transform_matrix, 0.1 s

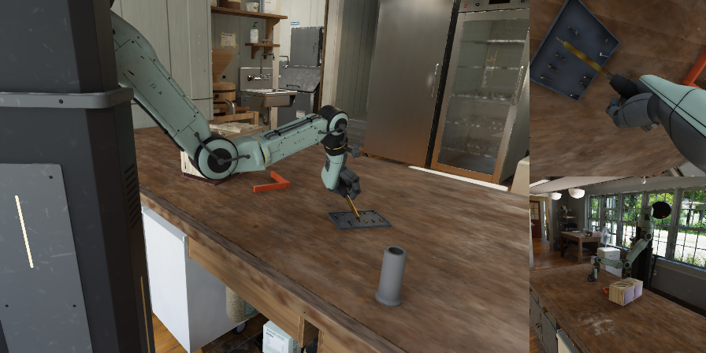R 393 -635 41, 30 -79 -53, 17 59 -79, 0, tips 44 76 123, 27 49 78, 7 48 78, -13 45 72. Base. Camera -622 -312 425, 95 -3 -32, -3 -100 2
matrix: -0.938 0.168 0.301 0.393 -0.149 0.589 -0.794 -0.635 -0.311 -0.790 -0.528 0.041; gripper: 0.000; thumb: 0.044 0.076 0.123; index: 0.027 0.049 0.078; middle: 0.007 0.048 0.078; ring: -0.013 0.045 0.072
base: 0.000 0.000 0.000

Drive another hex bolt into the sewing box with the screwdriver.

matrix: -0.939 0.166 0.301 0.395 -0.148 0.594 -0.791 -0.634 -0.309 -0.787 -0.533 0.044; thumb: 0.043 0.078 0.122; index: 0.028 0.055 0.069; middle: 0.006 0.055 0.070; ring: -0.014 0.053 0.064
